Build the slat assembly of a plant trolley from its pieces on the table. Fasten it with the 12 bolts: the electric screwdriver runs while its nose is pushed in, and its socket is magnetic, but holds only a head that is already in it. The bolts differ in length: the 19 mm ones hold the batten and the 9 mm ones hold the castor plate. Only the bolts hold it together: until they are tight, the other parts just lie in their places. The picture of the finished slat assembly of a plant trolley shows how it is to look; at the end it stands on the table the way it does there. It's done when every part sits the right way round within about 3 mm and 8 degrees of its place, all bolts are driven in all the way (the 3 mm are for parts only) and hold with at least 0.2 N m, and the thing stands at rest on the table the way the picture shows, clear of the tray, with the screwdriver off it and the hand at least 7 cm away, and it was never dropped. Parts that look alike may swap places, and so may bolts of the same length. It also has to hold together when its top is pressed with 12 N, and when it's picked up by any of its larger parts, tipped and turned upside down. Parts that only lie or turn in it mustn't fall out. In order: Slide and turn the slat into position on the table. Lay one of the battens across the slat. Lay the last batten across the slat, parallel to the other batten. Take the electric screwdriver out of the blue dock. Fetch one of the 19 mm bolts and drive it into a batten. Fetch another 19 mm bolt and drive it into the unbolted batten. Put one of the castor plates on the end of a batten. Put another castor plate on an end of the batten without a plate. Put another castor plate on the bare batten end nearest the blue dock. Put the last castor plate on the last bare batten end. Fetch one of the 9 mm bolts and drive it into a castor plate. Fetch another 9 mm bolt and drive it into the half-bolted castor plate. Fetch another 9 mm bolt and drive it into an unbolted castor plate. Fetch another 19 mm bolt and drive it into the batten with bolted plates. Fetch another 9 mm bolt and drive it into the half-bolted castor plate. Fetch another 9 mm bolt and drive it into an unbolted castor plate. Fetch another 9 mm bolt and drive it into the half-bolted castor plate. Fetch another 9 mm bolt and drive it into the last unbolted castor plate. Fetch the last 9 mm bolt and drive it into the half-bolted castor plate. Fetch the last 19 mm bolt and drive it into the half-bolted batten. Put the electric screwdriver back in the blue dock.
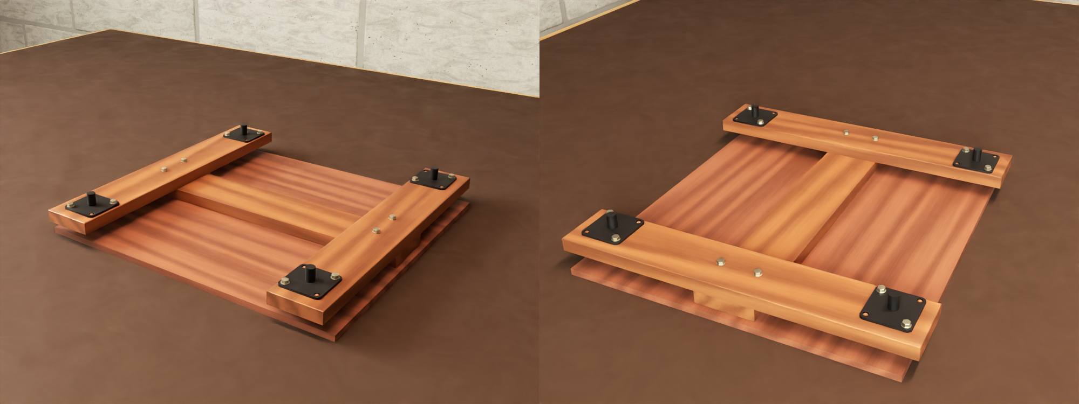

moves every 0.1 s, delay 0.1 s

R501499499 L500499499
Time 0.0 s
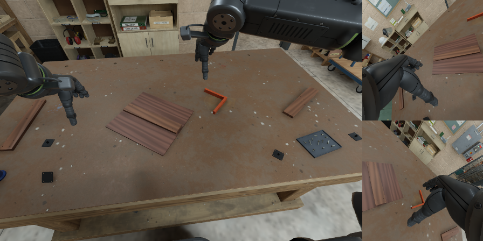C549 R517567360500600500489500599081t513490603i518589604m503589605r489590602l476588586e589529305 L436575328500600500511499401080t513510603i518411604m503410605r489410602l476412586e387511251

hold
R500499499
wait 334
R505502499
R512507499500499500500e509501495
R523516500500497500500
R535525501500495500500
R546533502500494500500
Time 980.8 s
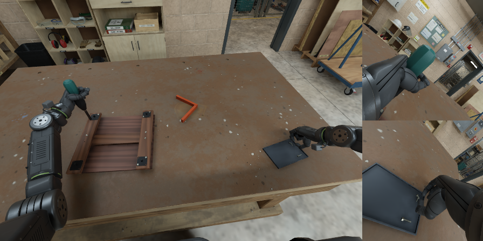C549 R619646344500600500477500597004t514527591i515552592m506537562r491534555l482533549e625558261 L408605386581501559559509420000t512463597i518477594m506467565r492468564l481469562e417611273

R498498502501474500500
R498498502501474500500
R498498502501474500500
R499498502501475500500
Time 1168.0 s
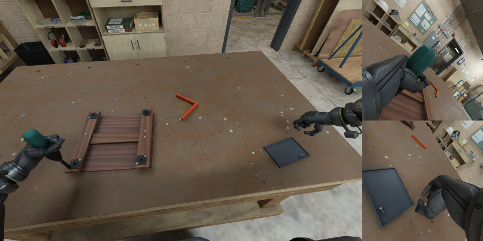C549 R620632348499600500428499569004t515527590i515551591m505537562r492534555l482533550e624557268 L413603322593502536536506407000t512463597i518477595m506467565r492468564l481469562e410620218

hold
hold
hold
hold
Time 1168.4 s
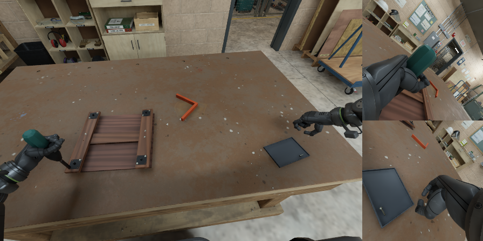C549 R620632348499600500428499569004t515527590i515551591m505537562r492534555l482533550e624557268 L413603322593502536536506407000t512463597i518477595m506467565r492468564l481469562e410620218

hold
hold
Li504517484
Li503517484
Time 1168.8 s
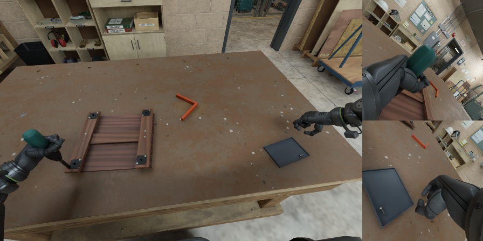C549 R620632348499600500428499569004t515527590i515551591m505537562r492534555l482533550e624557268 L413603322593502536536506407000t512463597i518478594m506467565r492468564l481469562e410620218

hold
hold
hold
Li504518483
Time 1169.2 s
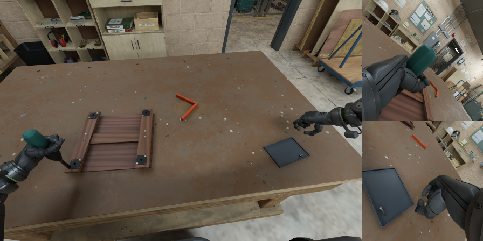C549 R620632348499600500428499569004t515527590i515551591m505537562r492534555l482533550e624557268 L413603322593502536536506407000t512463597i518477595m506467565r492468564l481469562e410620218

hold
hold
hold
hold
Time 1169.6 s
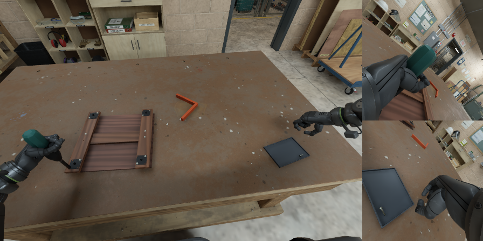C549 R620632348499600500428499569004t515527590i515551591m505537562r492534555l482533550e624557268 L413603322593502536536506407000t512463597i518477595m506467565r492468564l481469562e410620218

hold
hold
hold
hold
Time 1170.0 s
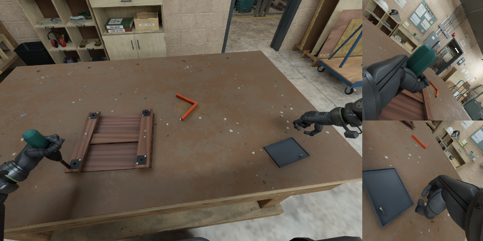C549 R620632348499600500428499569004t515527590i515551591m505537562r492534555l482533550e624557268 L413603322593502536536506407000t512463597i518477594m506467565r492468564l481469562e410620218

Li504517484
Li503517484
hold
hold
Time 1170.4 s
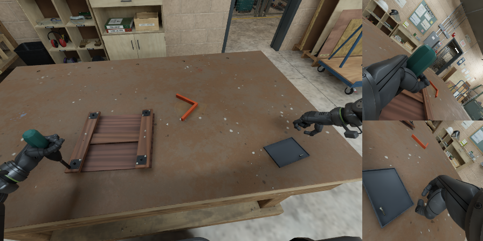C549 R620632348499600500428499569004t515527590i515551591m505537562r492534555l482533550e624557268 L413603322593502536536506407000t512463597i518477595m506467565r492468564l481469562e410620218

hold
Li504518483
hold
hold
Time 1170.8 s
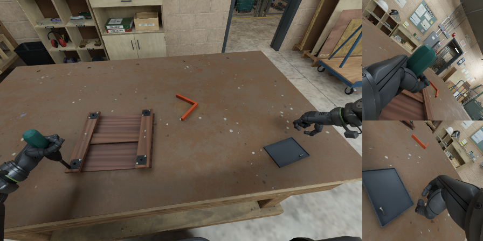C549 R620632348499600500428499569004t515527590i515551591m505537562r492534555l482533550e624557268 L413603322593502536536506407000t512463597i518477595m506467565r492468564l481469562e410620218

hold
hold
hold
hold
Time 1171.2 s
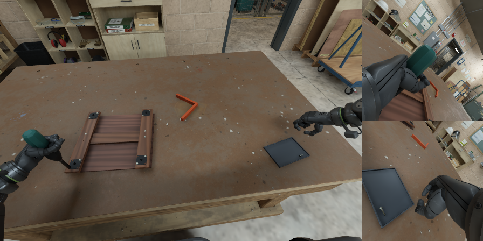C549 R620632348499600500428499569004t515527590i515551591m505537562r492534555l482533550e624557268 L413603322593502536536506407000t512463597i518477595m506467565r492468564l481469562e410620218

hold
hold
Li504517484
Li503517484
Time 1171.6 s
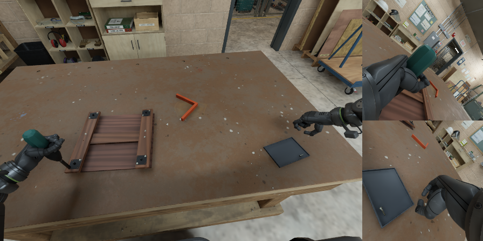C549 R620632348499600500428499569004t515527590i515551591m505537562r492534555l482533550e624557268 L413603322593502536536506407000t512463597i518478594m506467565r492468564l481469562e410620218

hold
hold
hold
Li504518483
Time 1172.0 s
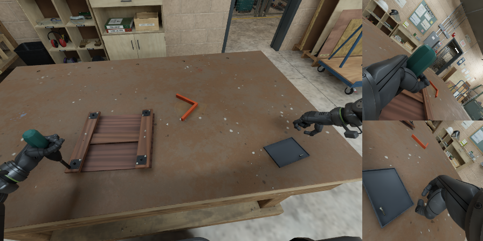C549 R620632348499600500428499569004t515527590i515551591m505537562r492534555l482533550e624557268 L413603322593502536536506407000t512463597i518477595m506467565r492468564l481469562e410620218

hold
hold
hold
hold
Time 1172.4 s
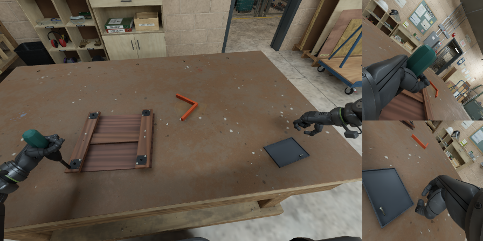C549 R620632348499600500428499569004t515527590i515551591m505537562r492534555l482533550e624557268 L413603322593502536536506407000t512463597i518477595m506467565r492468564l481469562e410620218

hold
hold
hold
Li504517484
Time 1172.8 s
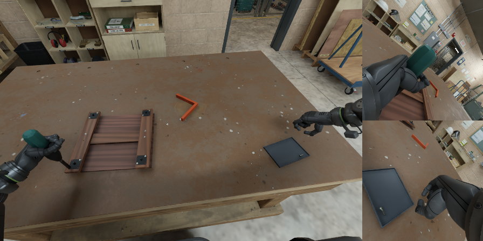C549 R620632348499600500428499569004t515527590i515551591m505537562r492534555l482533550e624557268 L413603322593502536536506407000t512463597i518477594m506467565r492468564l481469562e410620218

Li503517484
hold
hold
hold
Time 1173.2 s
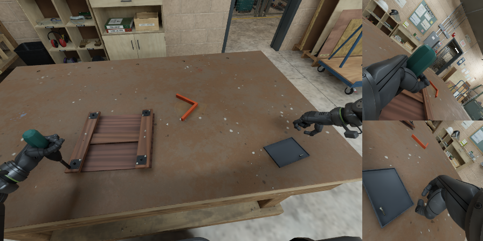C549 R620632348499600500428499569004t515527590i515551591m505537562r492534555l482533550e624557268 L413603322593502536536506407000t512463597i518477595m506467565r492468564l481469562e410620218

Li504518483
R499500498500498499500t499505500i500496500
R498501497500495499500
R498503494500490500500t500504500i501496500
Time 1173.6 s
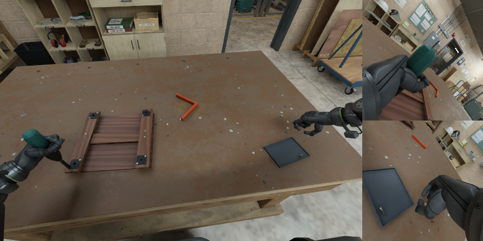C549 R620632348499600500427499569003t515528590i515551591m505537562r492534555l482533550e624557268 L413603322593502536536506407000t512463597i518477595m506467565r492468564l481469562e410620218

R497505492500485500500t500503500i500495500
R497507490500481500500t500503500i500495500
R496508489500478500500t500503500i500496500
R496508488500476500500t500504500i500497500
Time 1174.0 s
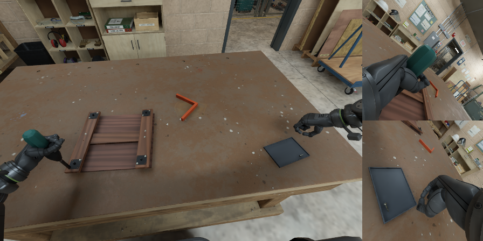C549 R620633345499600500419499558000t514533591i516545592m505537562r492534555l482533550e623558270 L413603322593502536536506407000t512463597i518477595m506467565r492468564l481469562e410620217

R496509488500475500500t500501499i500498499 Li504517484
R496509489500475500500i501497499m500500499r500500499l500500498 Li503517484
R496509488500475500500t501501498i501497498m500500498r500500498
R496509488500475500500t501502499l500500498
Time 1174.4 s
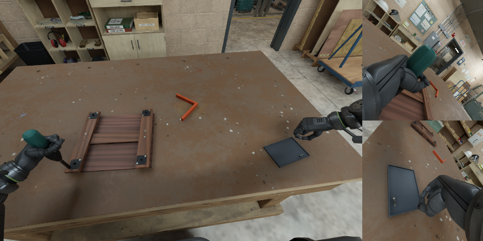C549 R619636342499600500406499535000t514534591i516544592m505537562r492534555l482533550e621560273 L413603322593502536536506407000t512463597i518477595m506467565r492468564l481469562e410620217

R496510487500475500500m500500498r500501498
R496510488500475500500i500498499l500500499 Li504518483
R496511488500475500500
R497509488500476499500
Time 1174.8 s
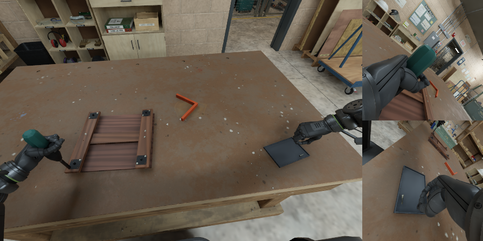C549 R618640338499600501400499508000t515534590i516543592m505537559r492534553l482533548e619563278 L413603322593502536536506407000t512463597i518477595m506467565r492468564l481469562e410620217

R497508488499478499500e492503512
R497506490499481499500
R497505492500485500500e494498511
R498503495500490500500
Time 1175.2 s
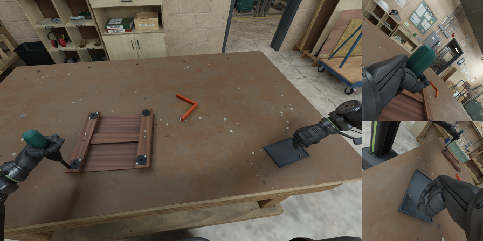C549 R617643334499600500401499484000t515534590i516543592m505537559r492534553l482533548e617564281 L413603322593502536536506407000t512463597i518477595m506467565r492468564l481469562e410620217

hold
Li504517484
R499499499 Li503517484
hold
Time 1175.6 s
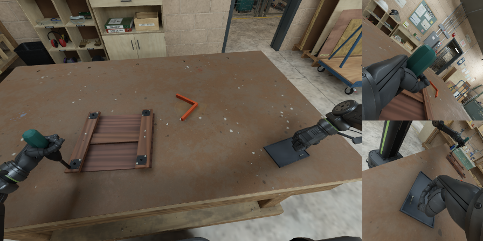C549 R617644333499600500403499475000t515534590i516543592m505537559r492534553l482533548e616564283 L413602322593502536536506407000t512463597i518477594m506467565r492468564l481469562e410620217

hold
hold
hold
hold
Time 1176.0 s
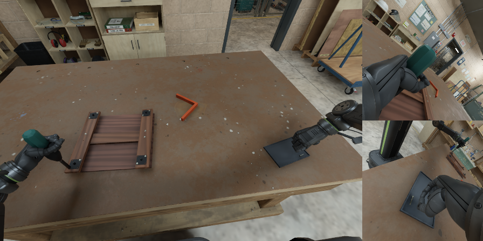C549 R617644333499600500403499475000t515534590i516543592m505537559r492534553l482533548e616564283 L413602322593502536536506407000t512463597i518477595m506467565r492468564l481469562e410620217

hold
hold
hold
hold
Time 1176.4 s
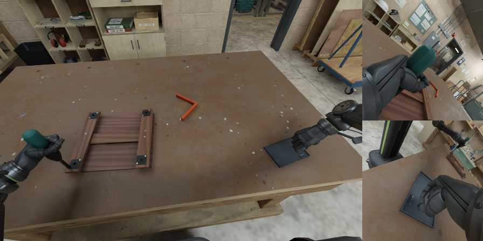C549 R617644333499600500403499475000t515534590i516543592m505537559r492534553l482533548e616564283 L413602322593502536536506407000t512463597i518478594m506467565r492468564l481469562e410620217

hold
hold
hold
Li503517485
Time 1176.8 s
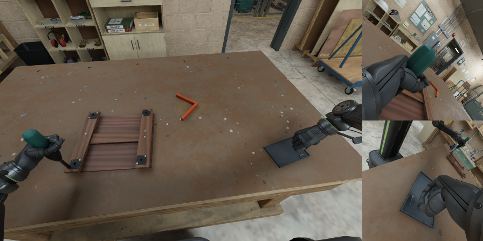C549 R617644333499600500403499475000t515534590i516543592m505537559r492534553l482533548e616564283 L413602322593502536536506407000t512463597i518478594m506467565r492468564l481469562e410620217

hold
hold
Li504519481
hold
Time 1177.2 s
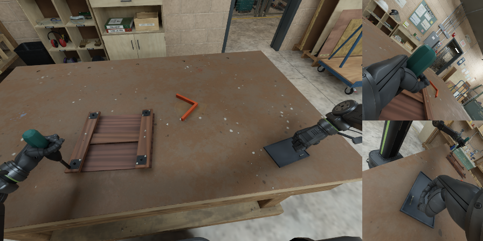C549 R617644333499600500403499475000t515534590i516543592m505537559r492534553l482533548e616564283 L413602322593502536536506407000t512463597i518476596m506467565r492468564l481469562e410620217

Li504519482
Li504517484
hold
hold
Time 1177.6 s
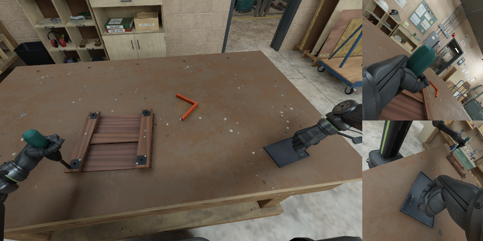C549 R617644333499600500403499475000t515534590i516543592m505537559r492534553l482533548e616564283 L413602322593502536536506407000t512463597i518477595m506467565r492468564l481469562e410620217

hold
hold
Li503517484
hold
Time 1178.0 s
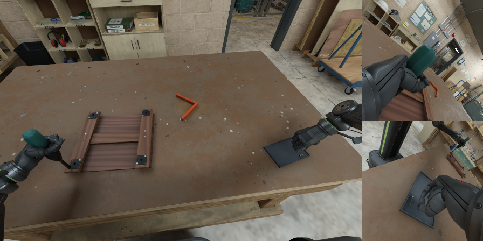C549 R617644333499600500403499475000t515534590i516543592m505537559r492534553l482533548e616564283 L413602322593502536536506407000t512463597i518477594m506467565r492468564l481469562e410620217

hold
hold
hold
hold
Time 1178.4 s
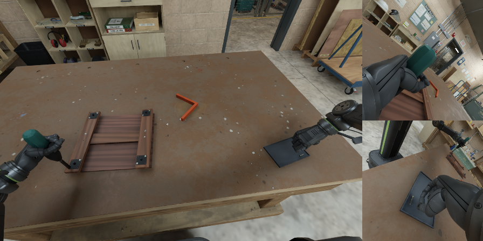C549 R617644333499600500403499475000t515534590i516543592m505537559r492534553l482533548e616564283 L413602322593502536536506407000t512463597i518477594m506467565r492468564l481469562e410620217

hold
hold
hold
hold
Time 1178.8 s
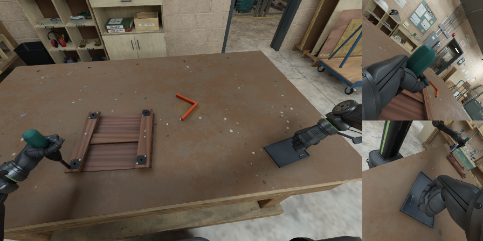C549 R617644333499600500403499475000t515534590i516543592m505537559r492534553l482533548e616564283 L413602322593502536536506407000t512463597i518478594m506467565r492468564l481469562e410620217

hold
hold
hold
hold
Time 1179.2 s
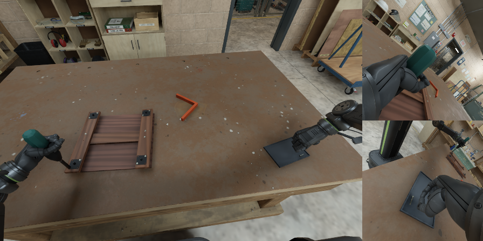C549 R617644333499600500403499475000t515534590i516543592m505537559r492534553l482533548e616564283 L413602322593502536536506407000t512463597i518478594m506467565r492468564l481469562e410620217

Li503516485
hold
R500500497t500503499i500497499
R502501490t500503498i500497498m500500498r500500498l500501499
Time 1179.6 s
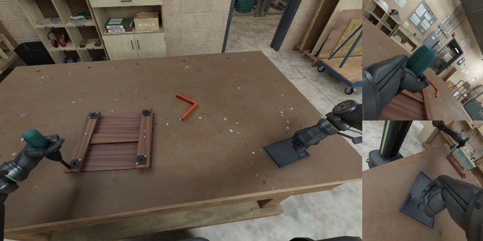C549 R617644333499600500403499475000t515534590i516543592m505537559r492534553l482533548e616564283 L413602322593502536536506407000t512463597i518478594m506467565r492468564l481469562e410620217

R505503483500501499500l500501498
R505505482t501503498m500500498r500500498
R504507485i501497498m500500498 L498504499
R501508492500501500500r500501499
